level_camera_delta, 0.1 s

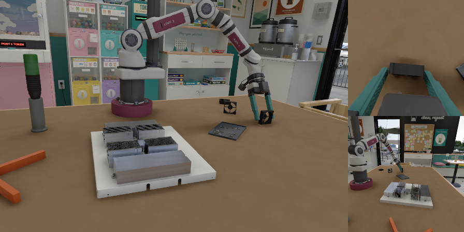R 375 272 912, 19 86 -46, -90 -3 -44, 68. Camera 298, 2 30 95, 100 -5 0

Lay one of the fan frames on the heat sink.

R500500500500500500460
